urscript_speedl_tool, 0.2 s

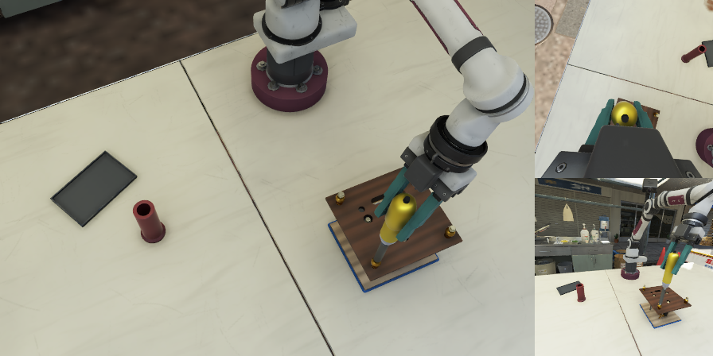R 176 713 335, -31 93 -21, -59 -1 81, 34. Camera 1005, 0 87 49, 100 0 0

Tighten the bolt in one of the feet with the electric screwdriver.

speedl(in_tool([0.004, 0.000, -0.020, 0.00, 0.01, -0.02]), a=5)
rq_move(254)
